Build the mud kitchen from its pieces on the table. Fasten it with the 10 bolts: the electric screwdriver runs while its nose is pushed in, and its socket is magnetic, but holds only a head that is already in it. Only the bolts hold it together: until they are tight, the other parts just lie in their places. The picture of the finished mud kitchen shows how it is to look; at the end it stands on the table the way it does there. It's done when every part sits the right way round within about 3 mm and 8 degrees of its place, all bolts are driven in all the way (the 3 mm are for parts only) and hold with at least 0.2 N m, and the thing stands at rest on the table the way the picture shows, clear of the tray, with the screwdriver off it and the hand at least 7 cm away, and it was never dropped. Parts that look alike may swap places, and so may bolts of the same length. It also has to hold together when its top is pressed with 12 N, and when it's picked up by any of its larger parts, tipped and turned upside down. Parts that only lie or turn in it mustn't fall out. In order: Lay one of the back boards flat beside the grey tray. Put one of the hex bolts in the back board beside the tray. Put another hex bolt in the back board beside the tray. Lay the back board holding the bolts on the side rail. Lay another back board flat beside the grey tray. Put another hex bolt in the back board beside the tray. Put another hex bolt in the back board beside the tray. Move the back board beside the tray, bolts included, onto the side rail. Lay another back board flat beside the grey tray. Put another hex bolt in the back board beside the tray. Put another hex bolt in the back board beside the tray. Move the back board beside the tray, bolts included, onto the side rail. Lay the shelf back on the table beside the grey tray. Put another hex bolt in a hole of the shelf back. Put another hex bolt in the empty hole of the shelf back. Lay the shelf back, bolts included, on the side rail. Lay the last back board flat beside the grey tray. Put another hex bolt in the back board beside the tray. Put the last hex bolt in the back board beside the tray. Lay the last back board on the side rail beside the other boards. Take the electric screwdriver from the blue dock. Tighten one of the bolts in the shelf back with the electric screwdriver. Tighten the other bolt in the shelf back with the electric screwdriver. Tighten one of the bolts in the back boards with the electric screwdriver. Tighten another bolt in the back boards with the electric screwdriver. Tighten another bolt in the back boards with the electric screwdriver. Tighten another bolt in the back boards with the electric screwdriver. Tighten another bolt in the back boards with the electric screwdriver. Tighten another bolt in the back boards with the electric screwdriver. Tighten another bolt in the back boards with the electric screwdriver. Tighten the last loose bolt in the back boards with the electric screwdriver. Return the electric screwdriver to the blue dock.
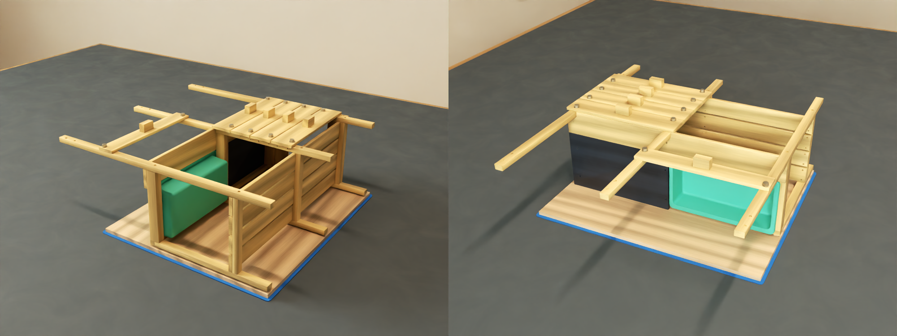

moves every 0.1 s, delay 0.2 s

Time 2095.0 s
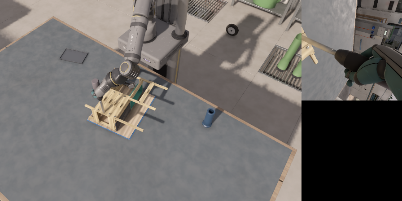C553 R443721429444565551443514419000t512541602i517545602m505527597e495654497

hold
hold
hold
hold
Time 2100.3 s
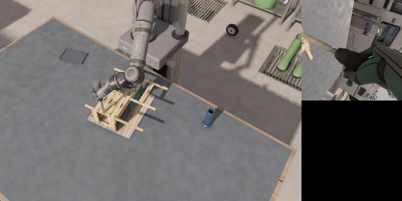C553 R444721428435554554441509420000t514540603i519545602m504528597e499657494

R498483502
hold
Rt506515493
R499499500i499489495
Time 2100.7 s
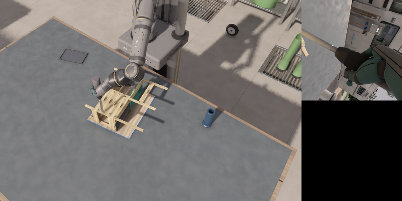C553 R443716429435553554441509420000t514540603i517546603m504528597e498656496

hold
hold
Ri500489496
hold
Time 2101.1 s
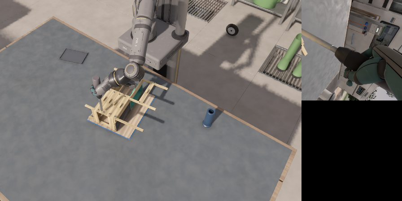C553 R443716429435553554441509420000t514540603i517547603m504528597e498656496

Rt505515493
Ri500489495
hold
hold
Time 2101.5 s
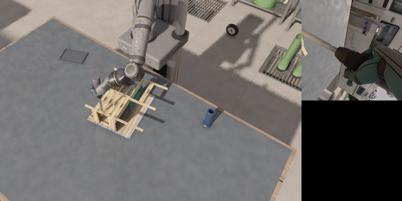C553 R443716429435553554441509420000t514540603i517547604m504528597e498656496

Ri499489495
hold
hold
Rt505515493
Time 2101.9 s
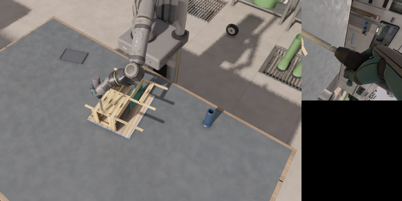C553 R443716429435553554441509420000t514540603i518546603m504528597e498656496

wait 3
Rt504515493
hold
hold
R500499500
R502499498
R505498497501500499500
R509498496
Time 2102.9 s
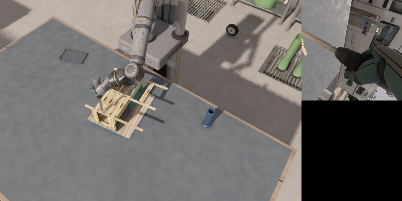C553 R443716429435553554441509420000t513540603i516546603m504528597e498656496

R512497495501500499500
R514498493501500498500
R513498493
R510499494501500499500
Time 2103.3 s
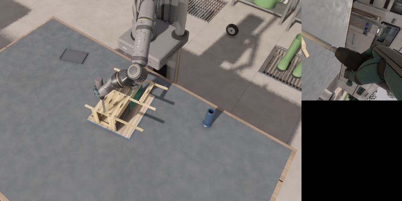C553 R447715427435552555441511420000t513540603i516546603m504528597e499657495

R507499497501500499500t504515493
R503499498
R500500500
hold
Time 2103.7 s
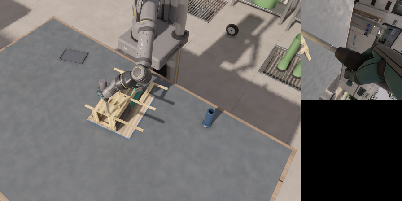C553 R451715425436552556441513420000t513540603i516546603m504528597e500659494

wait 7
Rt503515493
hold
hold
hold
hold
Rm501500500
hold
hold
Rt504514494
Rm499500500
